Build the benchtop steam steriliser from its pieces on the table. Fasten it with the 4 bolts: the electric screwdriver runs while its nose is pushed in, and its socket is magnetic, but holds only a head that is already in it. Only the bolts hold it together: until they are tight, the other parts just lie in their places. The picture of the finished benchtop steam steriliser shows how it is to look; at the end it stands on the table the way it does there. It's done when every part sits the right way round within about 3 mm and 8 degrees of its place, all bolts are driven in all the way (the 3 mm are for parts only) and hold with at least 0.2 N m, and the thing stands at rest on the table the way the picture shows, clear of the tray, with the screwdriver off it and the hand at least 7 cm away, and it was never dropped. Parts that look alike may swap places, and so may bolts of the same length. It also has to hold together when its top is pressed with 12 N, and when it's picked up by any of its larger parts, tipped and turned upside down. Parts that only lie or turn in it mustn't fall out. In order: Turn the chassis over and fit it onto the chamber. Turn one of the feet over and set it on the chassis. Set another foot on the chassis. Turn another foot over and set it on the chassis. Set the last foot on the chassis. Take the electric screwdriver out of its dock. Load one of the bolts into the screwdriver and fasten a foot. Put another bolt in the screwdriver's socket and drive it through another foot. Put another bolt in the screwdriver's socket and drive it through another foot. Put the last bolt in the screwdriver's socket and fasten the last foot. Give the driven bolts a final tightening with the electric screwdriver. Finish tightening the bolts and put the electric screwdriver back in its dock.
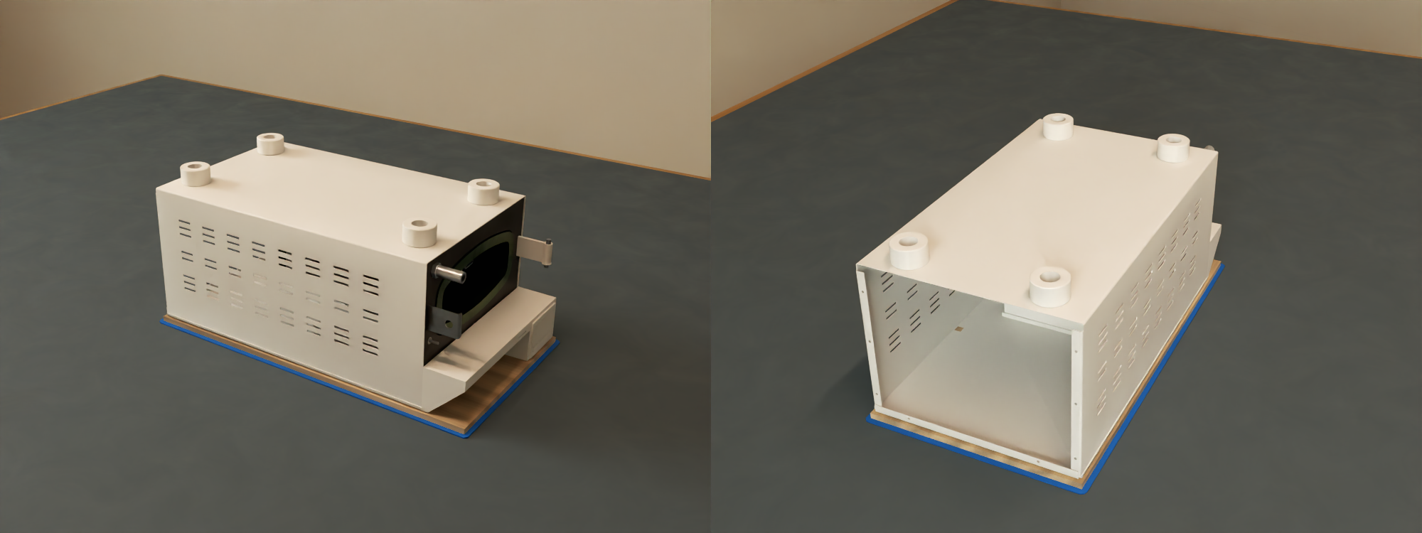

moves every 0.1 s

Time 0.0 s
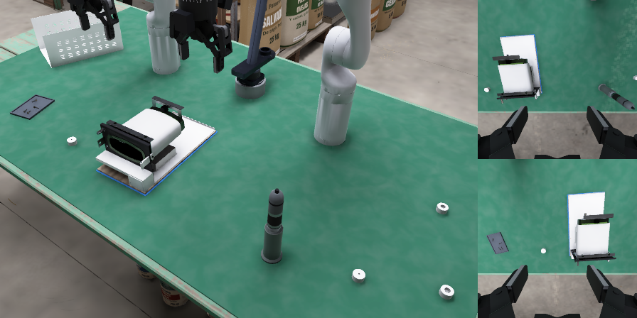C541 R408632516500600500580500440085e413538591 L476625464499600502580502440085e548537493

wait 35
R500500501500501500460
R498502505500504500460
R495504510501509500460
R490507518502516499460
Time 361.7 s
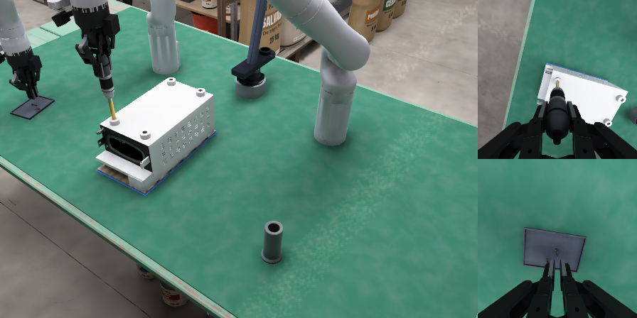C541 R334700549500600500525500597008e380557570 L417639483499600499529501596029e495566480

hold
hold
hold
hold
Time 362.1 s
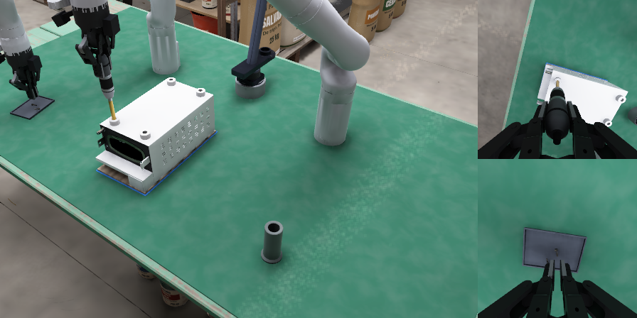C541 R334700549500600500525500597008e380557570 L417639483499600499529501596029e495566480

hold
hold
hold
hold
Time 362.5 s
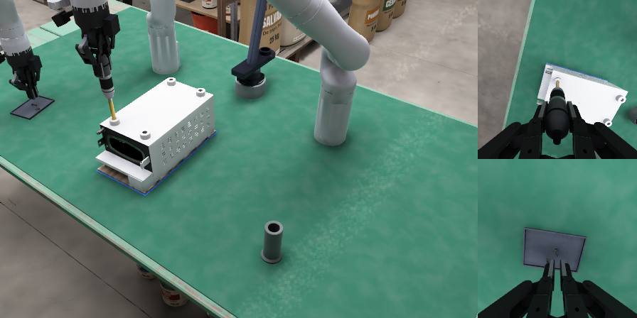C541 R334700549500600500525500597008e380557570 L417639483499600499529501596029e495566480

hold
hold
hold
hold
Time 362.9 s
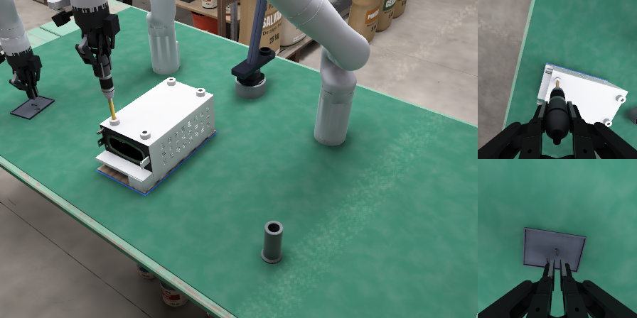C541 R334700549500600500525500597008e380557570 L417639483499600499529501596029e495566480

hold
hold
hold
hold
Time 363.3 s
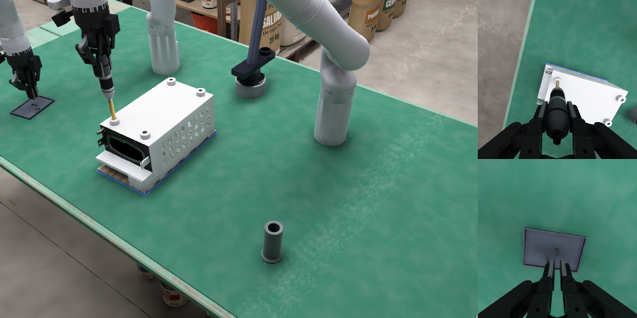C541 R334700549500600500525500597008e380557570 L417639483499600499529501596029e495566480

hold
hold
hold
hold
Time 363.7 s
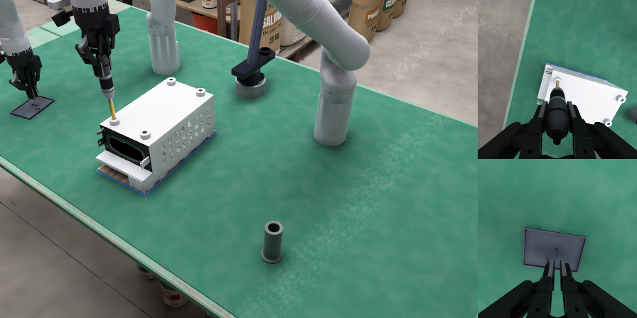C541 R334700549500600500525500597008e380557570 L417639483499600499529501596029e495566480

hold
hold
hold
hold
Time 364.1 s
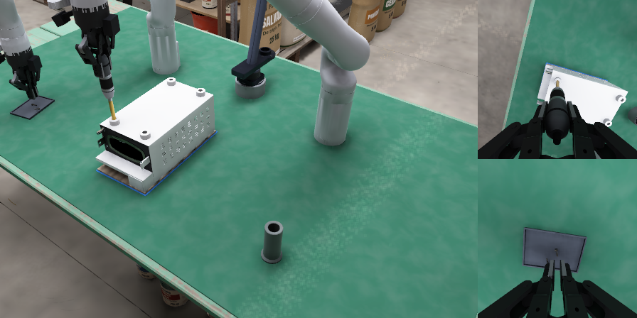C541 R334700549500600500525500597008e380557570 L417639483499600499529501596029e495566480

hold
hold
hold
hold
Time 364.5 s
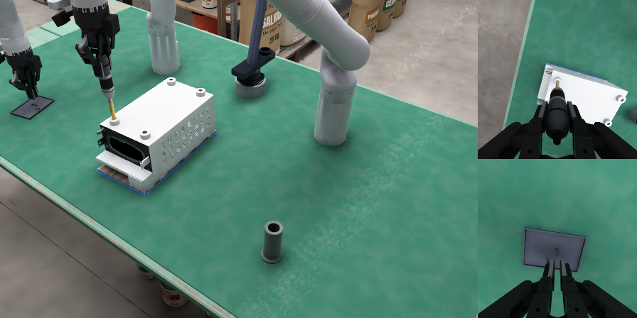C541 R334700549500600500525500597008e380557570 L417639483499600499529501596029e495566480

hold
hold
hold
hold
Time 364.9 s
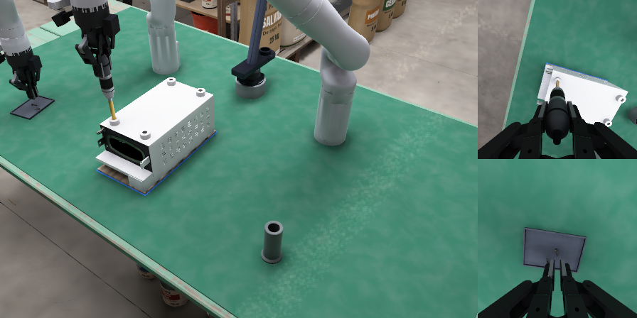C541 R334700549500600500525500597008e380557570 L417639483499600499529501596029e495566480

hold
hold
hold
hold
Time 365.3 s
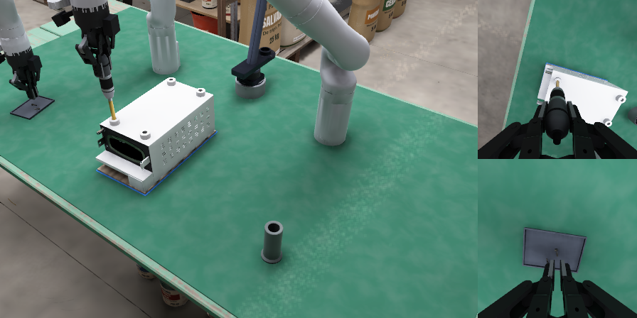C541 R334700549500600500525500597008e380557570 L417639483499600499529501596029e495566480

hold
hold
hold
R500502500500498500500
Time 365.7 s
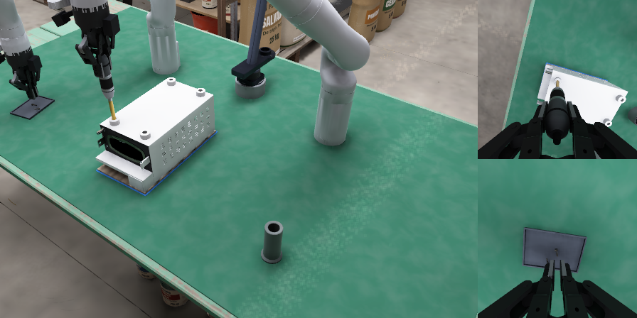C541 R334700549500600500525500597008e380557570 L417639483499600499529501596029e495566480

R500506500500494501500
R501510500500491500500
R501511500500490500500
R500511500500493500500
